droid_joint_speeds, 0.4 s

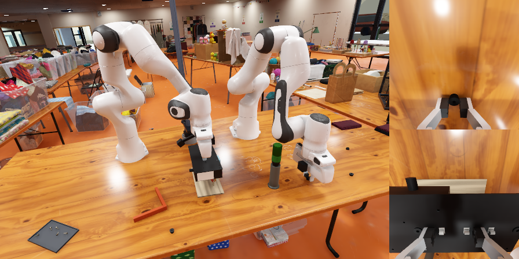R joints 15 8 29 142 -7 32 -34, 399 -22 145, 0 0 -100, -99 11 0, 54. L joints -6 28 0 136 1 16 -97, 552 412 18, 0 0 -100, 100 0 0, 15. Camera 1190 -217 651, -88 19 -43, 24 97 -7

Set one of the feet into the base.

[-0.05, -0.11, 0.05, -0.01, 0.23, 0.10, -0.15, 0.33, -0.32, -0.20, 0.27, 0.05, 0.21, 0.18, -0.26, 0.86]
